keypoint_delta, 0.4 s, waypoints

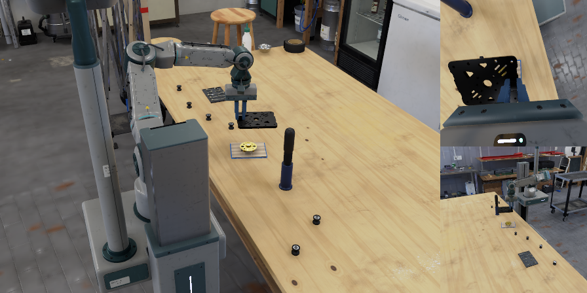R 64 829 1509, -1 100 -2, -100 -1 -5, 13. Base. Camera 1006, -1 54 84, 100 1 0

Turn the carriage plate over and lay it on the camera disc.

R494586512489500496514501497 B500500500
